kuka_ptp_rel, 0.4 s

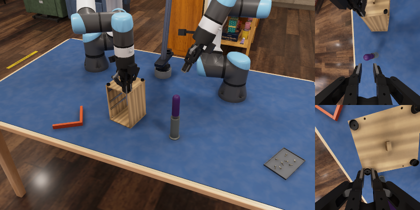R joints 33 19 87 106 90 147, 500 28 220, 0 0 -100, -91 41 0, 15. L joints -12 -29 122 107 67 75, 437 262 332, 31 -34 -89, -93 6 -35, 28. Camera 1363 506 845, -75 -30 -59, -37 93 0

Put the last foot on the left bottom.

R: PTP_REL {A1 0.01, A2 -0.32, A3 -0.88, A4 -1.22, A5 0.04, A6 -0.48}
R: GRIP(30.1)
L: PTP_REL {A1 -11.44, A2 -1.70, A3 -1.80, A4 -8.71, A5 -2.42, A6 -12.34}
